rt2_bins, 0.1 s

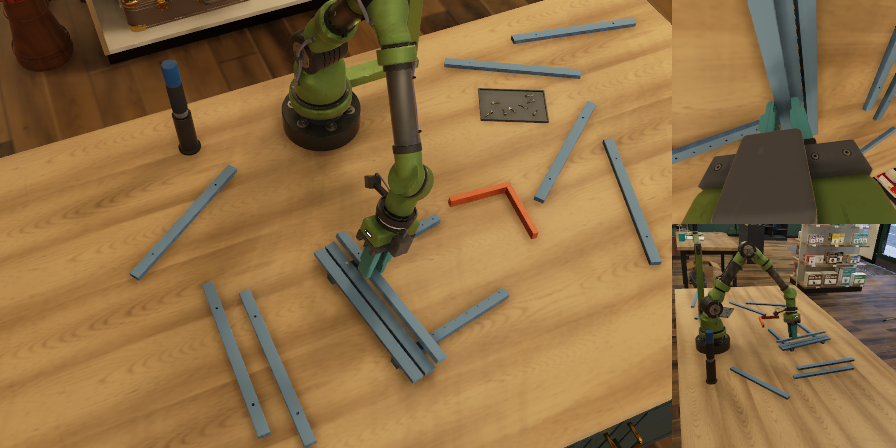R 408 -64 49, 5 -30 -95, 18 -94 30, 21. Camera 1026 -385 1171, -53 22 -82, 38 92 -1

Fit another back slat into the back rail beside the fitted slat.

0 128 128 126 128 128 128 206
